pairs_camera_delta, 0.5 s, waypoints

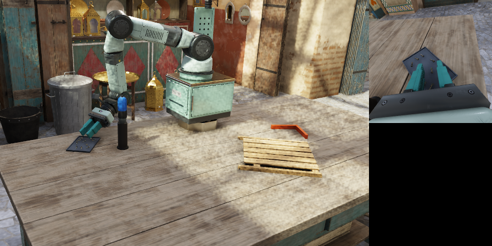R -408 41 1589, -53 69 -49, -81 -24 54, 32. Camera 645, 4 -94 -35

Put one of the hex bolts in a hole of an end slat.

position x=-6 y=+21 z=+0 rotation rx=-0.2 ry=+1.6 rz=+0.5 grip=-21
